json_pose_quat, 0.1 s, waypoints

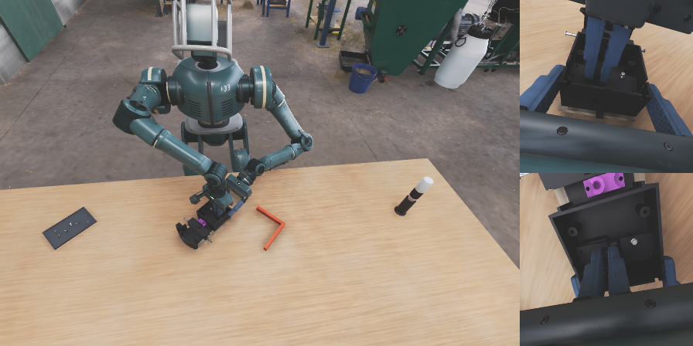R 484 0 48, 3 -2 -100, -77 -64 -1, 7. L 459 12 46, 61 -73 -32, -76 -64 0, 94. Base. Camera 1002 27 863, -64 15 -75, 15 99 6
{"right": {"position": [0.484, 0.000, 0.048], "rotation": [0.004, 0.904, -0.426, 0.018], "gripper": 0.007}, "left": {"position": [0.459, 0.012, 0.046], "rotation": [0.248, 0.736, -0.341, 0.530], "gripper": 0.094}, "base": [0.000, 0.000, 0.000]}

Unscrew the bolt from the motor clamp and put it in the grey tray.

{"right": {"position": [0.480, 0.003, 0.047], "rotation": [0.000, 0.904, -0.428, -0.001], "gripper": 0.000}, "left": {"position": [0.466, 0.006, 0.047], "rotation": [0.253, 0.736, -0.340, 0.528], "gripper": 0.084}}
